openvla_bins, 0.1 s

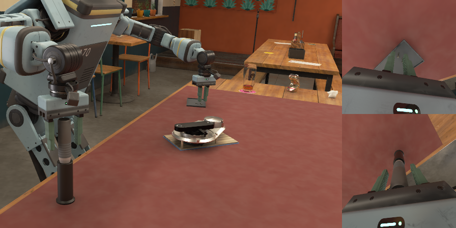R -265 70 996, -6 96 29, -75 15 -65, 60. L 158 -75 2012, -6 96 29, -88 8 -46, 22. Base. Camera 532, 6 -96 -29

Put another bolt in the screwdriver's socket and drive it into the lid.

128 128 128 128 128 128 140 128 128 128 128 128 128 51 128 128 128
